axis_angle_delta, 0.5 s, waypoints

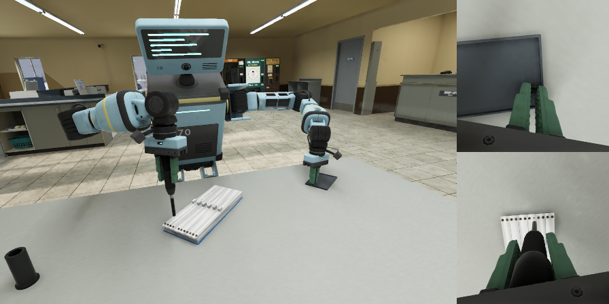R 558 -115 203, 8 -6 -100, -58 -81 0, 34. L 406 484 23, 5 -9 -99, 30 -95 10, 8. Base. Camera 1173 -84 474, -92 23 -32, 25 97 -4

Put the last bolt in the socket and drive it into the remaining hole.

right position: 0.0 0.0 0.1; gripper: 0.0
left position: 0.0 0.0 -0.4; rotation: -0.45 -0.83 -0.32 0.2; gripper: 0.9
base: 0.0 0.0 0.0
